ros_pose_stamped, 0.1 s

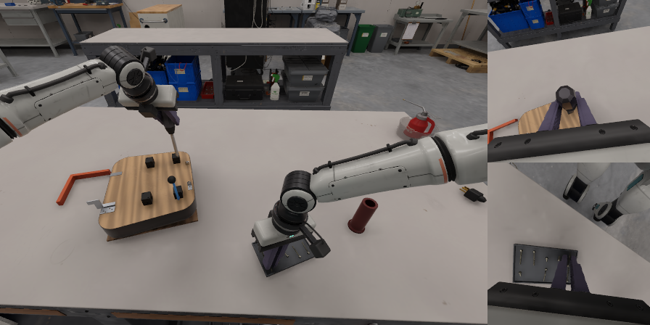R 406 -58 17, -5 13 -99, -39 91 14, 9. L 738 251 231, 61 0 -79, 0 -100 0, 31. Base. Camera 153 3 571, 76 2 -65, 3 -100 0
right_pose: {position: {x: 0.4058, y: -0.0577, z: 0.0174}, orientation: {x: 0.200, y: -0.977, z: -0.067, w: 0.013}}
right_gripper: {position: 0.0091}
left_pose: {position: {x: 0.7384, y: 0.2510, z: 0.2312}, orientation: {x: -0.947, y: 0.001, z: -0.321, w: 0.001}}
left_gripper: {position: 0.0310}
base: {forward: 0.0000, left: 0.0000, turn_left: 0.000}

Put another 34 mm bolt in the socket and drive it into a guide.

right_pose: {position: {x: 0.4078, y: -0.0595, z: 0.0164}, orientation: {x: 0.200, y: -0.978, z: -0.062, w: 0.009}}
right_gripper: {position: 0.0095}
left_pose: {position: {x: 0.7383, y: 0.2515, z: 0.2250}, orientation: {x: -0.948, y: 0.001, z: -0.319, w: 0.002}}
left_gripper: {position: 0.0211}
